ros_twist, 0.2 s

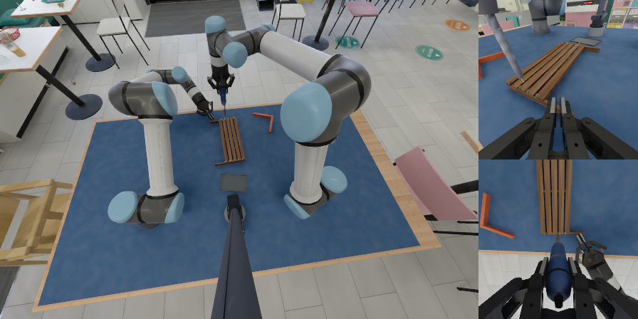R 586 -9 253, 0 1 -100, -5 100 1, 30. L 605 82 48, -77 -49 -41, -52 85 -6, 5. Camera -99 -8 843, 43 -6 -90, -13 -99 0

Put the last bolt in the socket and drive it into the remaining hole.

right_twist: {linear: {x: 0.012, y: -0.126, z: -0.024}, angular: {x: 0.00, y: 0.00, z: 0.00}}
right_gripper: {position: 0.000}
left_twist: {linear: {x: -0.012, y: -0.038, z: -0.002}, angular: {x: 0.09, y: -0.35, z: -0.06}}
left_gripper: {position: 0.008}
